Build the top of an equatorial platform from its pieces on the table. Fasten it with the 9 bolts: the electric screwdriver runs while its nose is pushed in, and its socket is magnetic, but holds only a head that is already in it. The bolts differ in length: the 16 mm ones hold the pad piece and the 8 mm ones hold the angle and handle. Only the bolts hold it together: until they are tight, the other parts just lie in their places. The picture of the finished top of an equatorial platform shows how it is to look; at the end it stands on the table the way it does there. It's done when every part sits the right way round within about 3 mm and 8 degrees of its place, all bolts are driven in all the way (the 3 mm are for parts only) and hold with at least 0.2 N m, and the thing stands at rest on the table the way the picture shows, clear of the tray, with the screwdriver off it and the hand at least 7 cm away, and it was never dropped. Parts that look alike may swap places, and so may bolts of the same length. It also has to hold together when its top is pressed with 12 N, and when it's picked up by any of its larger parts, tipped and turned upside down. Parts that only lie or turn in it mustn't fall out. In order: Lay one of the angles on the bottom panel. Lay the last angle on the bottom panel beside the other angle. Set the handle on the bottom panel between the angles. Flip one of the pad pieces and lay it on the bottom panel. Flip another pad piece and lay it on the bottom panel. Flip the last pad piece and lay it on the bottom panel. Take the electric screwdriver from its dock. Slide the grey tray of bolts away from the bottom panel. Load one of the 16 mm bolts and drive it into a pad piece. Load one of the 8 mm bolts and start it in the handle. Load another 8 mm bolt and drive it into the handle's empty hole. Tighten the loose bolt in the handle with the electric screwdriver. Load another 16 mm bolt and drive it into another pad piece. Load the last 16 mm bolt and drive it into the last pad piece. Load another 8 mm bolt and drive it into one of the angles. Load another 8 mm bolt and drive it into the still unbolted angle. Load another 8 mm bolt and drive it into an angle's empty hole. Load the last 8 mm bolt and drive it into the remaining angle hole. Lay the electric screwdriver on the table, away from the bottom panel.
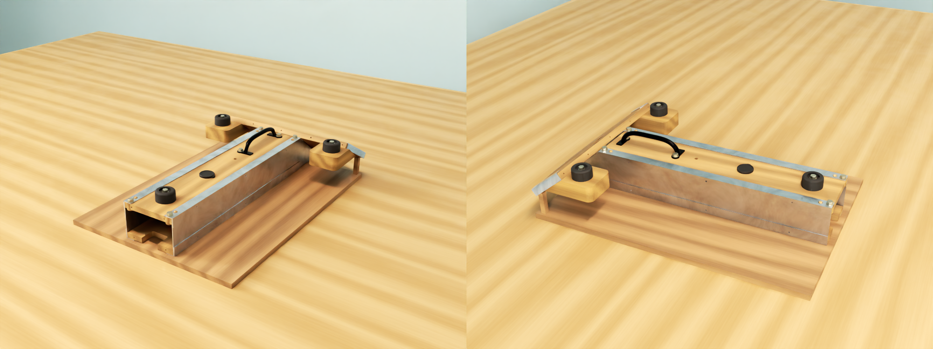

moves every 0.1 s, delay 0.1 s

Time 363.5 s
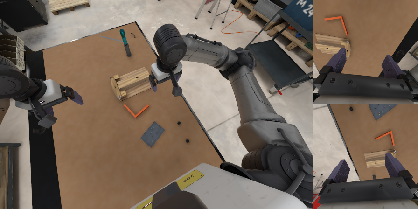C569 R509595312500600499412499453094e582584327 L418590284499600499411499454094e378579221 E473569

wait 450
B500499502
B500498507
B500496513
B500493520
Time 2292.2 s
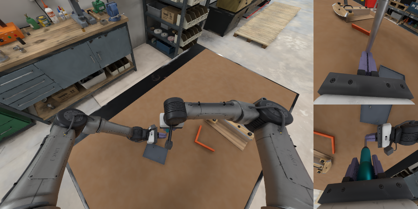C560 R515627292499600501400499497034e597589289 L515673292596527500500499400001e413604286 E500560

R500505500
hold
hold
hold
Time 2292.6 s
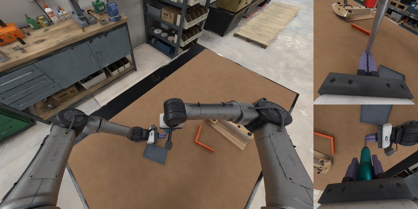C560 R515628292499600501400499497034e597590289 L515673292596527500500499400002e413604286 E500560

hold
R499502500
R499499500
R500497500
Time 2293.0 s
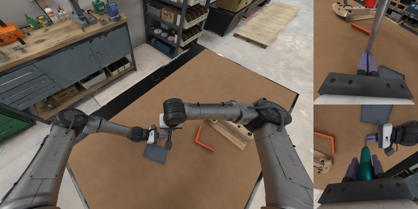C560 R515628292500600502400500497034e597590289 L515673292596527500500499400002e413604286 E500560

R500498500
hold
hold
hold
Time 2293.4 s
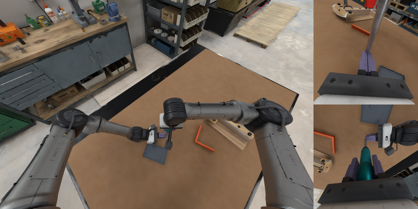C560 R515627292500600502400500497034e597589289 L515673292596527500500499400000e412604286 E500560

hold
hold
hold
hold
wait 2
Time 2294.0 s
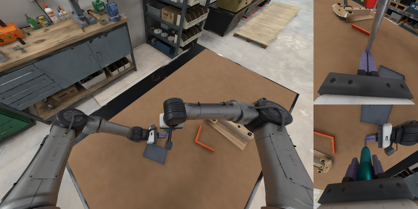C560 R515628292500600502400500497034e597590289 L515673292596527500500499400001e412604286 E500560

hold
hold
hold
hold
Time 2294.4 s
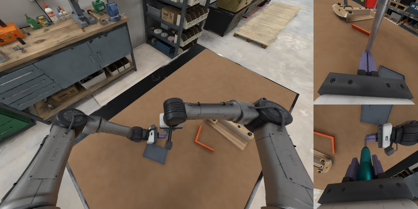C560 R515628292500600502400500497034e597590289 L515673292596527500500499400001e412604286 E500560

hold
hold
hold
hold
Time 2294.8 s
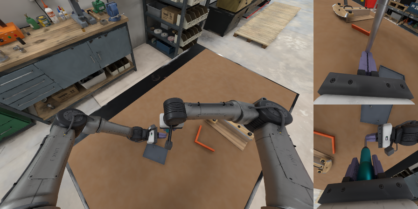C560 R515628292500600502400500497034e597590289 L515673292596527500500499400001e412604286 E500560

hold
hold
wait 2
L501500501500500500515
L501500501500500500511
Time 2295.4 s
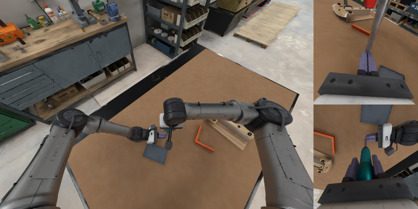C560 R515628292500600502400500497034e597590289 L515673292596527500500499400001e412604286 E500560

hold
L500500500
hold
hold
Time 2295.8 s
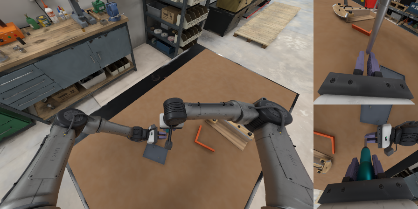C560 R515628292499600502400499497034e597590289 L515673292596527500500499400012e413604286 E500560

hold
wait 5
R500497501
R500494501 L497501500
R500492500 L494502500
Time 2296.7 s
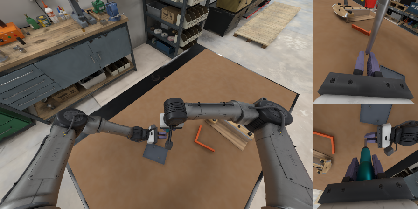C560 R515627292499600502400499497034e597590289 L515673292596527500500499400012e413604286 E500560

R500490500 L490502501
R499488500 L486503501
R499490500 L485503501e488500495
R499493500 L486502500
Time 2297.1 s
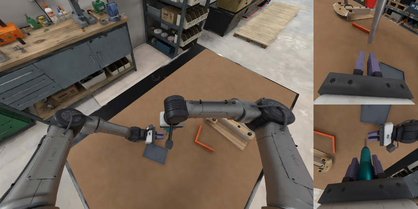C560 R515623292499600502400499497034e597588290 L511674292596527500500499400012e410603285 E500560

L490502499e489503494
L494501499
hold
hold
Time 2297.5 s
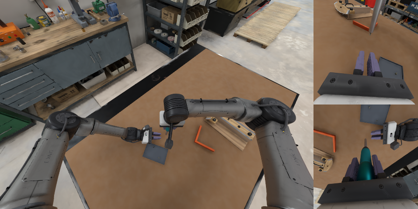C560 R515622292499600502400499497034e597587290 L506675292596527500500499400012e406604283 E500560

hold
hold
hold
hold
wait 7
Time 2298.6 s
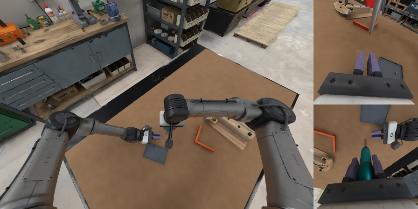C560 R515622292499600502400499497034e597587290 L506675292596527500500499400012e406604283 E500560

hold
hold
hold
hold
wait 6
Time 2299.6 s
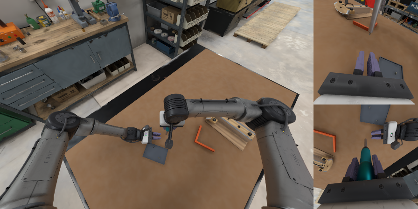C560 R515622292499600502400499497034e597587290 L506675292596527500500499400012e406604283 E500560

hold
hold
hold
hold
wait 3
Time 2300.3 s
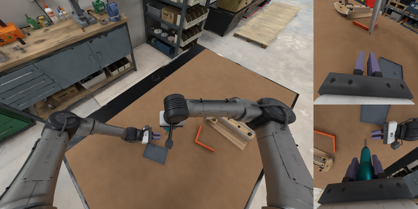C560 R515622292499600502400499497034e597587290 L506675292596527500500499400012e406604283 E500560

hold
hold
hold
hold
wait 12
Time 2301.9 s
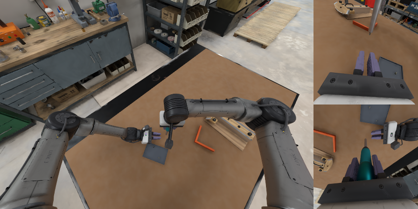C560 R515622292499600502400499497034e597587290 L506675292596527500500499400012e406604283 E500560

hold
hold
hold
hold
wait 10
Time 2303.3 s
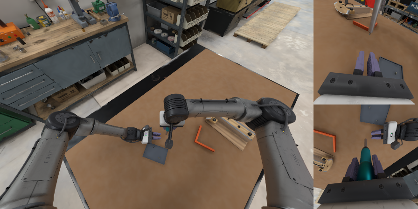C560 R515622292499600502400499497034e597587290 L506675292596527500500499400012e406604283 E500560

hold
hold
hold
hold
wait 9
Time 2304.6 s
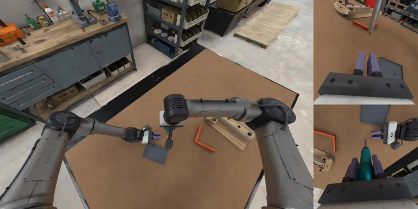C560 R515622292499600502400499497034e597587290 L506675292596527500500499400012e406604283 E500560

hold
hold
hold
hold
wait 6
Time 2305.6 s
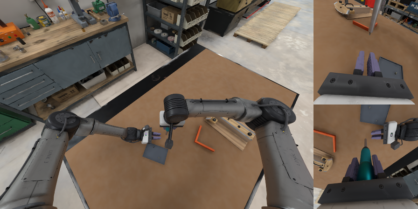C560 R515622292499600502400499497034e597587290 L506675292596527500500499400012e406604283 E500560

hold
hold
hold
hold
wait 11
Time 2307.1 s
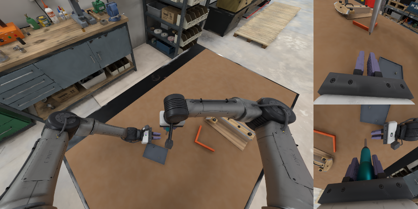C560 R515622292499600502400499497034e597587290 L506675292596527500500499400012e406604283 E500560

R501499501
R504499502 L500501499500499502500
R508500504 L500501497499499504505
R515501507e515496494 L500500494496498508500
R522501511 L500500491494497512500
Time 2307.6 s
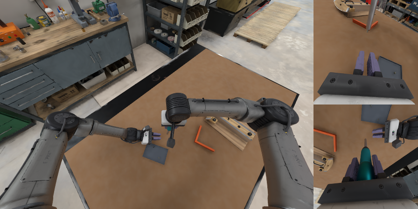C560 R517622293499600502400499497034e598587289 L506675291595531501501498400012e405604282 E500560

R525500512 L499501487493496515500
R525499512 L499502484492496517505e478523475
R527500512 L498502481491496518505e478536466
R535501516 L497502480490494522505e487536468
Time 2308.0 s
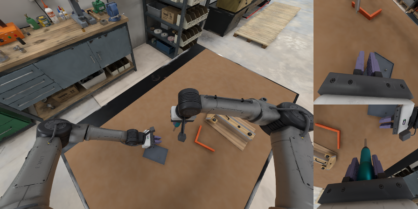C560 R528623299499600502400499497034e608585284 L506676285585553501509487401015e398608276 E500560

R542501519 L496503480490491526497
R546499521 L497502480491489528500e512517496
R546500521 L497503479492488528500
R544500521 L497503477493488527500
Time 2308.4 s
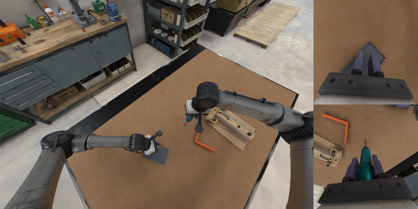C560 R546624308499600502400499497034e621584275 L504677276559581501529479407015e397621267 E500560

R543501520 L496503475494488527500
R542501520 L495504476495488527500e535506514
R541501521 L495505479496488525500
R540501520 L496507483498490521500
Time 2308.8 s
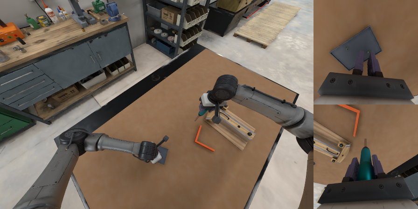C560 R565624317499600502400499497034e630582267 L502678266523597500553488416014e409625272 E500560

R539502518 L496510486498492517500
R540501518e509494489 L497512490499495511500
R542500520 L498511495500498506500
R543500521 L499508499500499503500
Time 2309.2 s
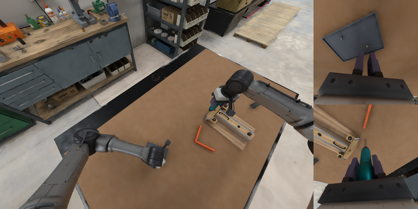C560 R583625326499600502400499497034e635581261 L501683260502600499563498423014e420628273 E500560

R543502521501500499500 L500505500
R543502520 L500503500
R543502520
R541504521 L500500500
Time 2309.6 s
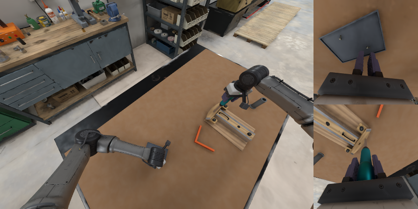C560 R603624332500600502400500498034e636578256 L501682259500600499563499422014e421627273 E500560

R537506520
R529508516
R523509512
R516510507e497500504
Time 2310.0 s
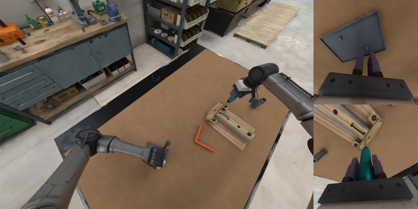C560 R618627340500600502400500499034e635579258 L501682259500600499563499422014e421627273 E500560

R509510504
R504508502
R501506501
hold
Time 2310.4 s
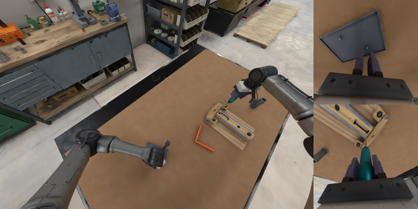C560 R622632341500600502400500499034e634580259 L501683259500600499563499422014e421627273 E500560

hold
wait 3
R500499500
hold
hold
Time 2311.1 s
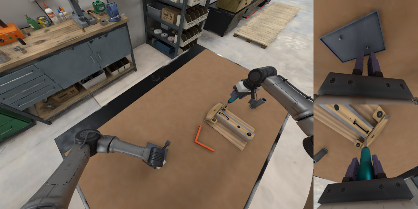C560 R622633341500600502400500498034e633581259 L501683259500600499563499422014e421627273 E500560

hold
hold
hold
hold
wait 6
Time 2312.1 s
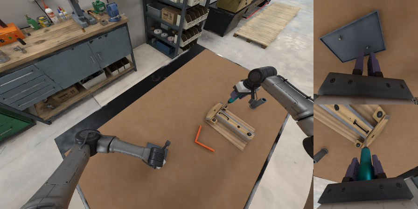C560 R622633341500600502400500499034e633581259 L501683259500600499563499422014e421627273 E500560

hold
hold
hold
hold
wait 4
